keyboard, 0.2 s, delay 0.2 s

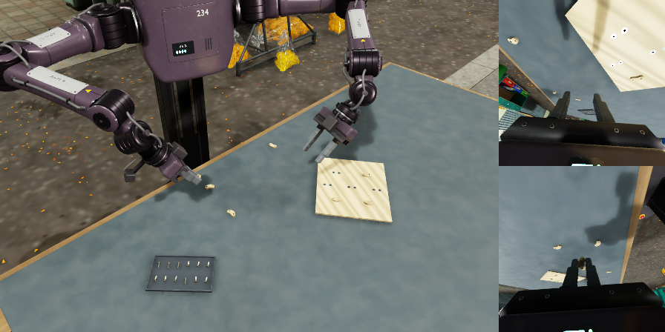R -149 675 774, 55 80 26, -47 4 88, 13. L 175 673 874, -59 76 -28, 59 18 -79, 44. Base. Camera 772, 0 64 77, 100 1 0

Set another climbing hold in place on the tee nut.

R> d17 r8 w9 i9 e6 l4 x3 L> a29 r9 s1 k8 e4 j4
